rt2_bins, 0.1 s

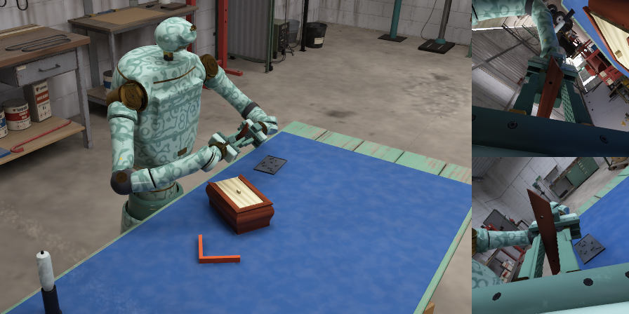R 441 -12 238, 0 100 1, 86 1 -50, 20. L 425 8 214, -5 -100 3, 86 -6 -51, 34. Base. Camera 1428 -1550 1087, -48 75 -45, 83 55 2

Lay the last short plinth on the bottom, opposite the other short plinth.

0 128 125 128 128 128 128 226 128 131 127 128 128 128 175 128 128 128
